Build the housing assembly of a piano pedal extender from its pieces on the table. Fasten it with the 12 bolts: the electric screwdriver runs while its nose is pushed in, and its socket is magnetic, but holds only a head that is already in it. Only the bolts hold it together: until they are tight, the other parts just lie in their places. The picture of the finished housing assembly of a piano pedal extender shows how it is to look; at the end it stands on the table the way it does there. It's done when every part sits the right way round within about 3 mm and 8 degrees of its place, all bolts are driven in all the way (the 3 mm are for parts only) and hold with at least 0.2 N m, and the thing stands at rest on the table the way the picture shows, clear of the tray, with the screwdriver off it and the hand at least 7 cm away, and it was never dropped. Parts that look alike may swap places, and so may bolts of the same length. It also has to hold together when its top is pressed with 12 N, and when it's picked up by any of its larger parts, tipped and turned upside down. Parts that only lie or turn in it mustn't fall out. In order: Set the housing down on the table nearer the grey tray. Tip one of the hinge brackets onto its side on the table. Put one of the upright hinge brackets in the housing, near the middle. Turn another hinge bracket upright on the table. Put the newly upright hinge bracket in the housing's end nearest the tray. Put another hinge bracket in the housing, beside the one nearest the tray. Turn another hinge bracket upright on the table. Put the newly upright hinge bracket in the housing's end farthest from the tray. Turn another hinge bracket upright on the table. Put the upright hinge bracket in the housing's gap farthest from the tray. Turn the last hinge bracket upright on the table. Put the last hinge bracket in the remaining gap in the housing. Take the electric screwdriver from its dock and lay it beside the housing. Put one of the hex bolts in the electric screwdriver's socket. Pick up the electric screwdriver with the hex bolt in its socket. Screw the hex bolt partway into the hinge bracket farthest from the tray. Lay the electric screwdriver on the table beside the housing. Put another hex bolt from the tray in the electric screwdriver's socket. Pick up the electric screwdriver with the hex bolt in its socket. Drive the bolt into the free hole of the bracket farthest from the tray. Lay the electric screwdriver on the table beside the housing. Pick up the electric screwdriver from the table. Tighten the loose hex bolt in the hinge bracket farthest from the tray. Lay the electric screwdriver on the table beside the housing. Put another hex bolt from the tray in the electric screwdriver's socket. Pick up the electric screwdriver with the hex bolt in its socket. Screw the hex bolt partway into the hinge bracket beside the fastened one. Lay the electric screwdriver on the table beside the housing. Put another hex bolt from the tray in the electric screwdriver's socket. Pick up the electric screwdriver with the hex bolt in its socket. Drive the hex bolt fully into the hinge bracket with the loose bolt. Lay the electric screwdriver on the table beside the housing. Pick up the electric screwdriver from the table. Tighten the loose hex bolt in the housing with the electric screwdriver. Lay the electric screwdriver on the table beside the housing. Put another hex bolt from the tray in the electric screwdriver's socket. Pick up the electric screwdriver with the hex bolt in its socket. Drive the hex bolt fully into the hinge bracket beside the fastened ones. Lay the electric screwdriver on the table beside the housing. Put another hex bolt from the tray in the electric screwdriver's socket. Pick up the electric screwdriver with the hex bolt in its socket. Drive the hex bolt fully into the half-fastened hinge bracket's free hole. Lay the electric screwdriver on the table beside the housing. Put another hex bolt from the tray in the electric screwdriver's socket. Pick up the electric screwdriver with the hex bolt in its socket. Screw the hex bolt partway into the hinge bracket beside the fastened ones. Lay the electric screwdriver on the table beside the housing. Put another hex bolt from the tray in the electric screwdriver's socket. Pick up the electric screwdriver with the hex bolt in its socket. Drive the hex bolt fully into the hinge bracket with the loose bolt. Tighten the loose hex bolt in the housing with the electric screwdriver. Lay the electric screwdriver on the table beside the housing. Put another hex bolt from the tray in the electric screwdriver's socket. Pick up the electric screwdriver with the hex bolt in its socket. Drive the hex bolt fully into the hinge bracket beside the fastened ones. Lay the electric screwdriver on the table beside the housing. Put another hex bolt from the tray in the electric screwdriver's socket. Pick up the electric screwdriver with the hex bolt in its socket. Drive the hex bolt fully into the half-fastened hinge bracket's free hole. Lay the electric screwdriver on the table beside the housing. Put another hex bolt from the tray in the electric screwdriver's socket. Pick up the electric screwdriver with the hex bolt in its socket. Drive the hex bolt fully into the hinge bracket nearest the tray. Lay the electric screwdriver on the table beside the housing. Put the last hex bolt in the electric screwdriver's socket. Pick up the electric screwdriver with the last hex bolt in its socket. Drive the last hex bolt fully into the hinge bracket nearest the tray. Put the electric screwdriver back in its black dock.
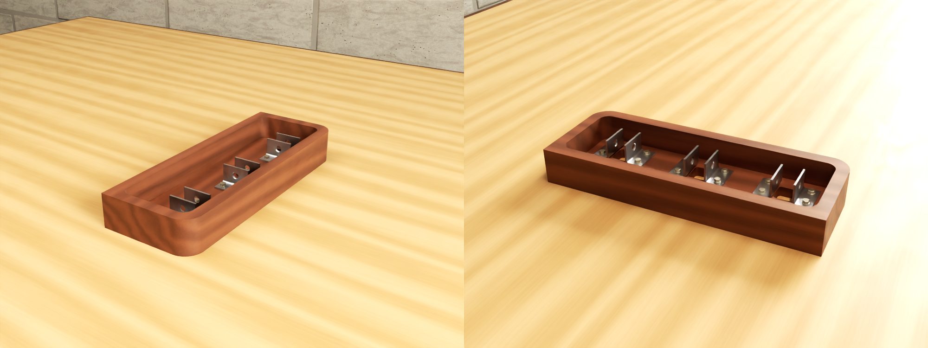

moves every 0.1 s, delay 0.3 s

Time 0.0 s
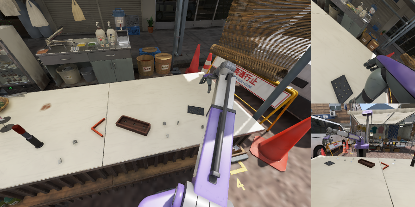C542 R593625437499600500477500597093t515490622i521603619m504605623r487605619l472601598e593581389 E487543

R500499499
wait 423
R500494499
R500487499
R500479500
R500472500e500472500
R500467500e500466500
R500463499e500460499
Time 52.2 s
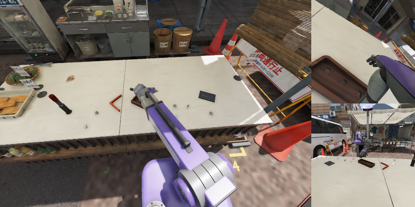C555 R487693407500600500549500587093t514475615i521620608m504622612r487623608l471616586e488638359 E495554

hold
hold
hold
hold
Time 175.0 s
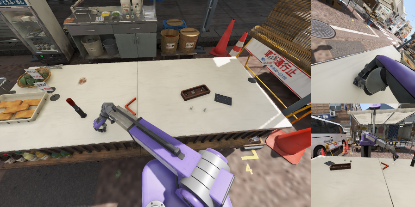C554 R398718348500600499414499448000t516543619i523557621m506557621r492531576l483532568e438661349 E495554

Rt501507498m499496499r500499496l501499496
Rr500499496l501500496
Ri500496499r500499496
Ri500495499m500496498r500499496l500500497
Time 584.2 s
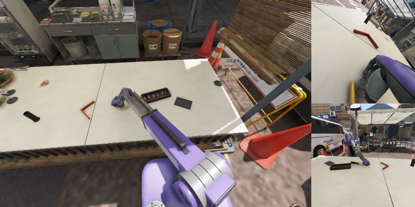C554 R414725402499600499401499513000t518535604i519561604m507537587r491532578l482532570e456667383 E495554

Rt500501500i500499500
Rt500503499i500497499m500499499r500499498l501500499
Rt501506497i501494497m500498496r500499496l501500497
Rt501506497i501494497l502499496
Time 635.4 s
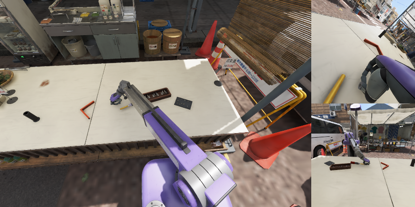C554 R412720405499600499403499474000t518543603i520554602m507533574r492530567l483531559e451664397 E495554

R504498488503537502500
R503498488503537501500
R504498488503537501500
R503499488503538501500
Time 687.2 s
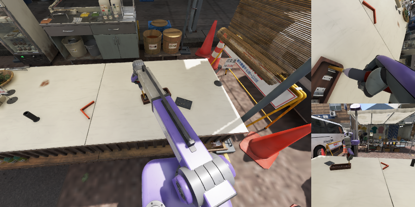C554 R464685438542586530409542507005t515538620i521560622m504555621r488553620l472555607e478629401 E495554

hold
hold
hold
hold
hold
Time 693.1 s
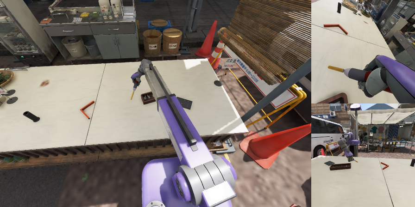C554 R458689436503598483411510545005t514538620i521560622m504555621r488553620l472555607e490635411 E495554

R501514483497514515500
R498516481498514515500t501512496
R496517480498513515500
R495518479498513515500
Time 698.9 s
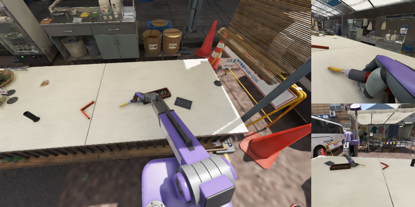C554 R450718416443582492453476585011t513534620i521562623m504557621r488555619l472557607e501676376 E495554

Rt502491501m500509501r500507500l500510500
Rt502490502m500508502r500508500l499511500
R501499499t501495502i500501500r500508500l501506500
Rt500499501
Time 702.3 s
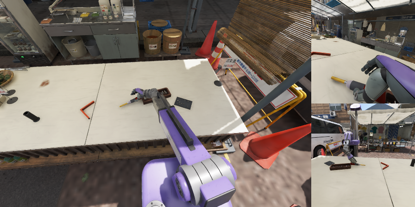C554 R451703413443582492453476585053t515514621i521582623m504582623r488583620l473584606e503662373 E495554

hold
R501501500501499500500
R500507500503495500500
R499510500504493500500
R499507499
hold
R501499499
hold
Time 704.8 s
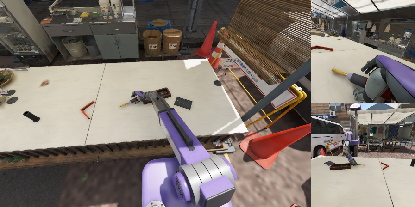C554 R450713414445583492447473581053t515514621i521582623m504582623r488583620l473584606e502671376 E495554

Rt500503500i500494500m500495500r500495500l500497501
Ri500496500m500495500l500496501
R501499499t500503500m500497500r500497500l500496501
hold
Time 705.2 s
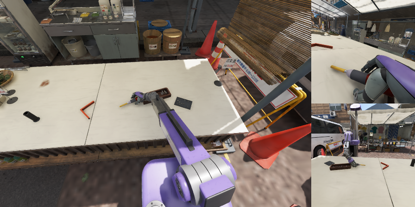C554 R450717415445583492447473581052t515513622i521580623m504582623r488582620l473584606e501674377 E495554

Rt500502500
Rt500499500i500499500l500499500
Rt500505500i500496500m500498500
Rt501511498i500493499m500496499
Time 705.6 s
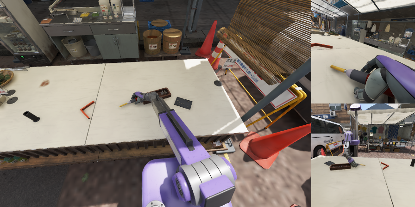C554 R450717415445583492447473581044t515517622i521576623m504577623r488577620l472579607e501674377 E495554

Rt501514497i500492499m500495499r500496500l500496501
Rt501510498m500495499r500494500l500494501
Rt500507499i500494500m500495500
Rt500506499m500496500r500493500l500493500
Rt500507499i500495500m500496500r500493500l500494500
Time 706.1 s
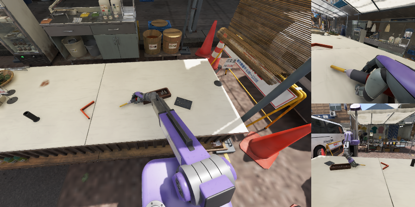C554 R450717415445583492447473581030t516526620i521570622m504573622r488576620l472578607e501674377 E495554

Rt500507498i500495499m500496499r500493500l500494500
Rt500505499m500497500r500495500l500496500
Rt500507498i500494499m500497500
Rt501508498
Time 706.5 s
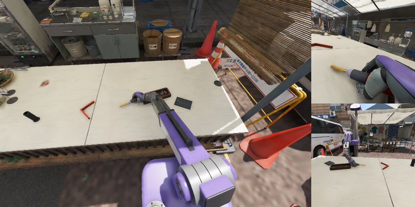C554 R450717415445583492447473581022t516530620i521566622m504568622r488568620l472569608e501674377 E495554

Rt501510498i500493499m500498500r500498500l500498500
Rm500498500r500498500l500497500
Rt501510497i500492499m500497500r500497500
Rt501511497i499491499r500497500l500497500
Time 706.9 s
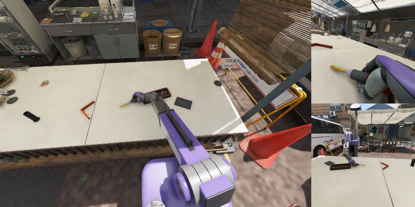C554 R450717415445583492447473581018t515531620i521565623m504563622r488562620l472564608e501674377 E495554

Ri499490498m500497499
Rt501512497i499489498m500498500r500498500l500497500
Rt501513496m500498500r500498500
Ri500489498m500498500
Rr500498500l500499500
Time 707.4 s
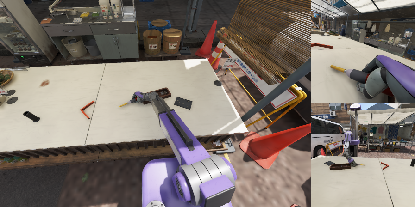C554 R450717415445583492447473581016t515532621i521565623m504560621r488559620l472561608e501674377 E495554

hold
hold
hold
hold
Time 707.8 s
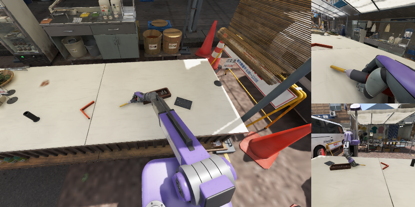C554 R450717415445583492447473581015t515532621i521564623m504558621r488557620l472559608e501674377 E495554

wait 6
R501498500
R500490500
R500478501500500499500
R503465504502498496500t503514495
R508457509504495491500t504514495l500499500
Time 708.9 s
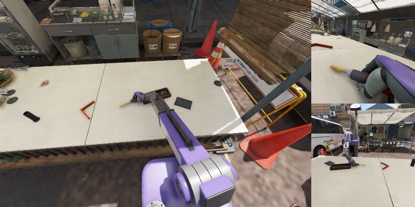C554 R450717415445583492447473581015t514531621i521564623m504558621r488556620l472559608e501674377 E495554

R512456514506492487500t505514495
R514459517507491485500
R514463517508490484500
R513467516508490484500
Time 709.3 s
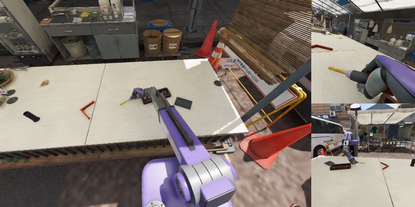C554 R451705418452587493442475578015t513531621i521563623m504558621r488556620l472558608e501664378 E495554

R511470514509490484500
R509471513509490485500
R507474510510491485500
R506477509511490485500
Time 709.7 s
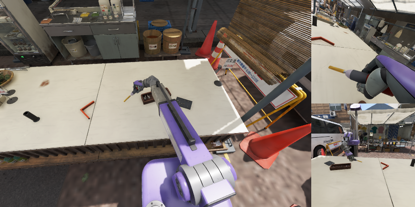C554 R457693424472596497428481567015t514531621i521563623m504558621r488556620l472558608e500647385 E495554

R505480506511490486500
R505481504511490486500
R505482503512491487500
R506484501513491487500
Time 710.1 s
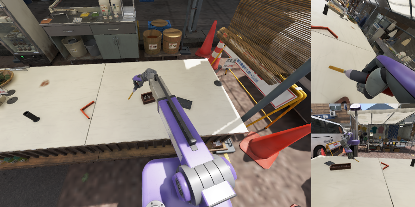C554 R460684429491599508417488555015t514531621i521563623m504558621r488556620l472558608e497635388 E495554

R506486500513490487500
R505487499513490487500
R506490498513490488500
R507492497514490489500
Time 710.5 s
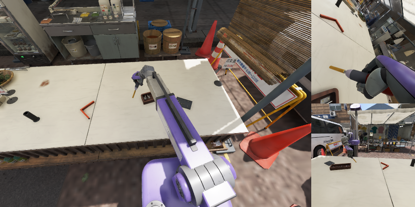C554 R462678431507597523410496543015t515531621i521563623m504558621r488556620l472558608e494629387 E495554

R510494496514490489500
R512496495514491489500
R515500494515491490500t502514495
R516505494514491491500
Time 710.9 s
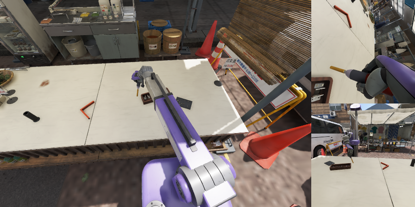C554 R465675431517589542405504530014t515531621i521563623m504558621r488556620l472558608e492626382 E495554

R515510494512493493500
R512513496508495495500
R508510497
R504504498501499499500
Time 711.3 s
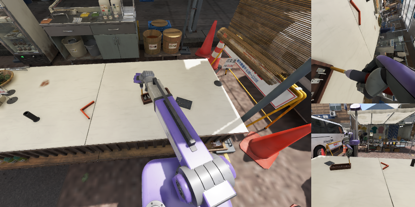C554 R470676430522577560403512520014t515532621i521563623m504558621r488556620l472558608e495629374 E495554

hold
hold
hold
hold
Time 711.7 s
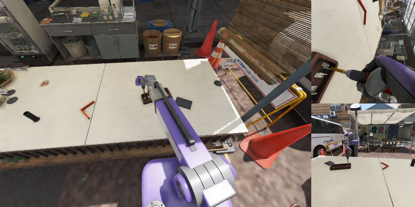C554 R472680430522573565403514518014t515532621i521563623m504558621r488556620l472558608e497633371 E495554

hold
hold
hold
hold
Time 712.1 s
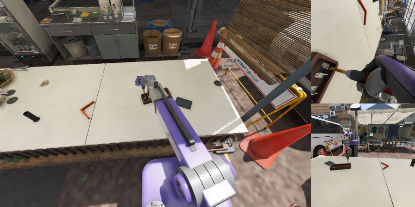C554 R472680430522573564403514518014t515532621i521563623m504558621r488556620l472558608e497634371 E495554

hold
hold
hold
hold
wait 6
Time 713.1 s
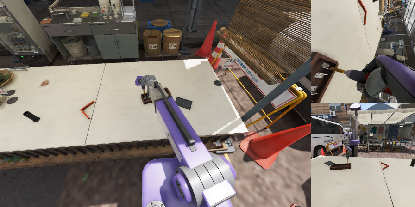C554 R472680430522573564403514518014t515532621i521563623m504558621r488556620l472558608e497633371 E495554

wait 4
Rt501513496
hold
hold
hold
Rt503514495
hold
hold
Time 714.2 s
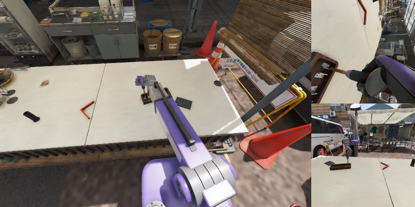C554 R472680430522573564403514518014t514532621i521563623m504558621r488556620l472558608e497633371 E495554

hold
hold
Rt502513496
R501499500498500502500
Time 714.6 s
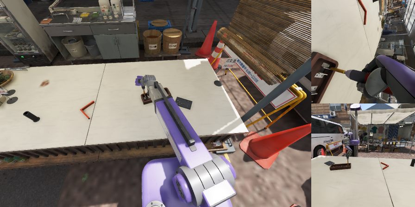C554 R472680430522573564403514518014t515532621i521563623m504558621r488556620l472558608e497633371 E495554

R502501500496500503500
R502504500
R501506500
R501507499
R501506499
R501504499
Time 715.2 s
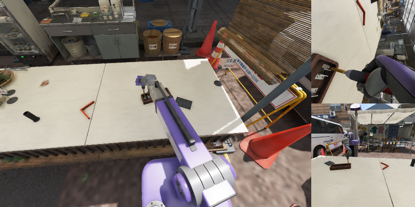C554 R472681430520576562402512518014t515532621i521563623m504558621r488556620l472558608e498634373 E495554

R501501499
hold
hold
R501498499
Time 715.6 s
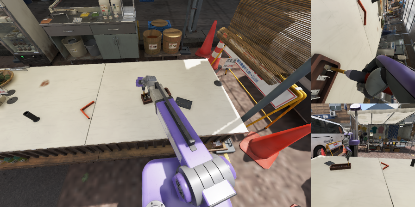C554 R472684430520576562402512517014t515532621i521563623m504558621r488556620l472558608e498636373 E495554

hold
hold
hold
hold
hold
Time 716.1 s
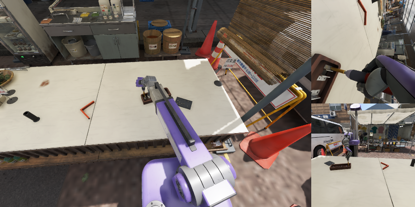C554 R472684430520576562402512517014t515532621i521563623m504558621r488556620l472558608e498637373 E495554

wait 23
R501499498
R501500497
hold
hold
R501499499
hold
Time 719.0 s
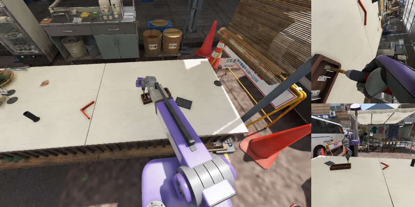C554 R472685429520576562402512517014t515532621i521563623m504558621r488556620l472558608e498637373 E495554

R501500499
hold
hold
hold
hold
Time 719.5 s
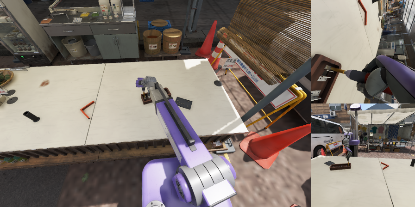C554 R472685429520576562402512517014t515532621i521563623m504558621r488556620l472558608e498637372 E495554

hold
hold
hold
hold
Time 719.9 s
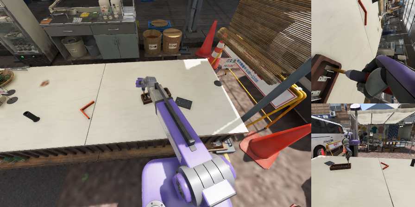C554 R472685429520576562402512517014t514532621i521563623m504558621r488556620l472558608e498637373 E495554

hold
hold
hold
hold
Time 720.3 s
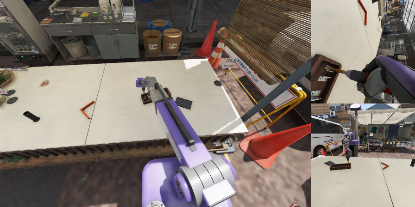C554 R472685429520576562402512517014t514532621i521563623m504558621r488556620l472558608e498637373 E495554

hold
hold
hold
hold
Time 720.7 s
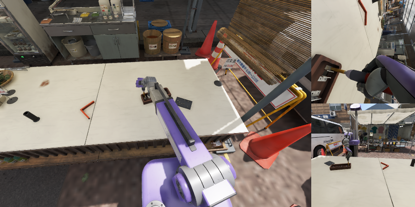C554 R472685429520576562402512517014t514532621i521563623m504558621r488556620l472558608e498637373 E495554

hold
hold
hold
hold
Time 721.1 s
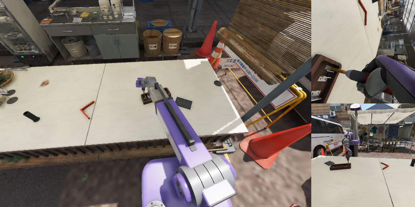C554 R472685429520576562402512517014t514532621i521563623m504558621r488556620l472558608e498637373 E495554

hold
hold
hold
hold
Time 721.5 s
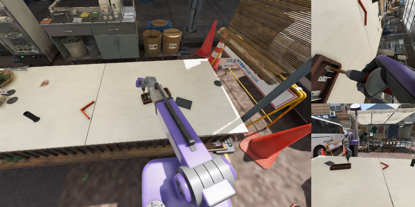C554 R472685429520576562402512517014t514532621i521563623m504558621r488556620l472558608e498637373 E495554

hold
hold
hold
hold
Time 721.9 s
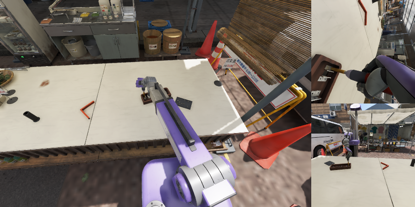C554 R472685429520576562402512517014t514532621i521563623m504558621r488556620l472558608e498637373 E495554

hold
hold
R501499499t503522491i499485496m500497499
R501500499t505529486i499481494m500495498
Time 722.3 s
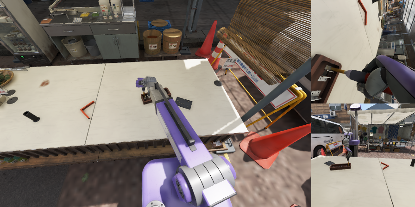C554 R472685429520576562402512517014t514532621i521563623m504558621r488556620l472558608e498637373 E495554

R501501499i499480494
Rt505530485i499478493m500495498r500498500l501498500
R501502500t505528486m500497499
hold
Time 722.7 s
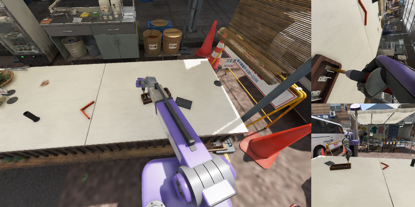C554 R472685429520576562402512518011t514533621i521564623m504556620r488556620l472558608e498638373 E495554

R502502500l500499500
Rl500499500
hold
R501501499
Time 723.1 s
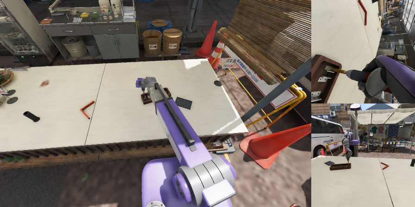C554 R472686430520576562402512518008t512535620i520564623m504552619r488555620l473556607e498638373 E495554

R501502499
hold
hold
hold
